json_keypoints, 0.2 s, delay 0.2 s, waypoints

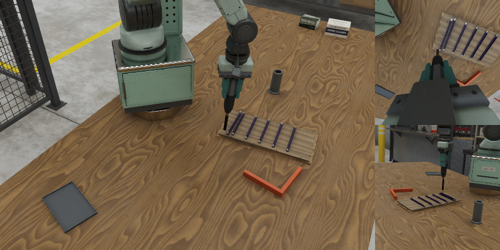R 235 206 186, -5 -3 -100, 18 98 -4, 30. Camera 1068 -148 809, -74 19 -65, 24 97 1
{"arm": {"points": [240.7, 209.5, 305.9, 230.4, 181.1, 187.1, 239.5, 230.1, 185.1]}}

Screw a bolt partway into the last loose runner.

{"arm": {"points": [241.1, 210.7, 305.7, 233.4, 196.8, 186.3, 237.1, 216.5, 185.4]}}
